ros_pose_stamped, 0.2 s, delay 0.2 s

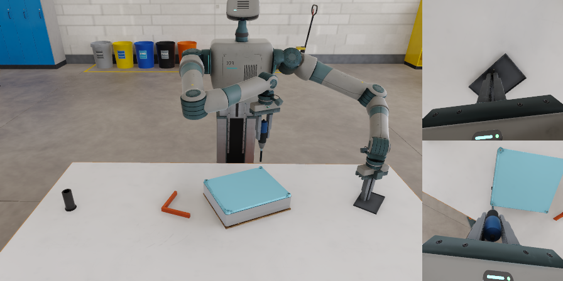R 347 89 248, -1 -1 -100, 38 -93 0, 37. L 501 544 15, 0 0 -100, -29 96 0, 6. Base. Camera 1648 -142 896, -89 0 -46, 0 100 -1
right_pose: {position: {x: 0.3470, y: 0.0890, z: 0.2476}, orientation: {x: 0.981, y: 0.192, z: -0.007, w: 0.003}}
right_gripper: {position: 0.0372}
left_pose: {position: {x: 0.5007, y: 0.5435, z: 0.0150}, orientation: {x: 0.147, y: -0.989, z: 0.002, w: 0.001}}
left_gripper: {position: 0.0065}
base: {forward: 0.0000, left: 0.0000, turn_left: 0.000}

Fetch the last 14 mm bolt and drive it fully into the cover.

right_pose: {position: {x: 0.3468, y: 0.0892, z: 0.2486}, orientation: {x: 0.981, y: 0.192, z: -0.007, w: 0.003}}
right_gripper: {position: 0.0006}
left_pose: {position: {x: 0.5058, y: 0.5499, z: 0.0186}, orientation: {x: 0.147, y: -0.989, z: 0.002, w: 0.001}}
left_gripper: {position: 0.0064}
base: {forward: 0.0000, left: -0.0001, turn_left: 0.001}
